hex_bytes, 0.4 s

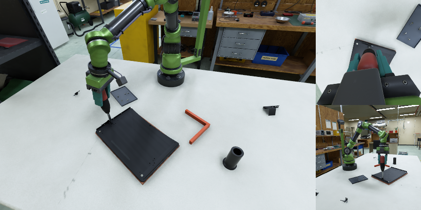R -224 381 444, -22 97 4, 29 3 96, 41. Camera 542, -2 69 73, 100 2 0

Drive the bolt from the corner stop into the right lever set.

7FD802807800800800AC2
